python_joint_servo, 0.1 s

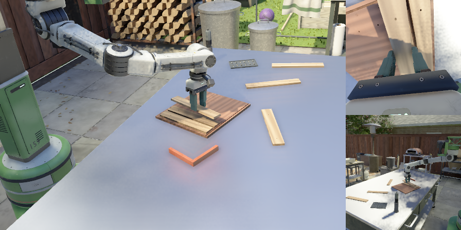R joints 18 75 -96 69 -103 84 74, 848 181 828, -3 -7 -100, -37 -93 8, 41. Torso joints 419. Base. Camera 1424 -1019 1559, -44 75 -50, 89 45 -10
arm.servo_j([0.314, 1.311, -1.669, 1.198, -1.797, 1.469, 1.294])
arm.gripper.move(0.041)
torso.move(0.419)
base.move(0.000, 0.000, 0.000)

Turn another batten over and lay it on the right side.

arm.servo_j([0.225, 1.308, -1.661, 1.109, -1.792, 1.456, 1.216])
arm.gripper.move(0.035)
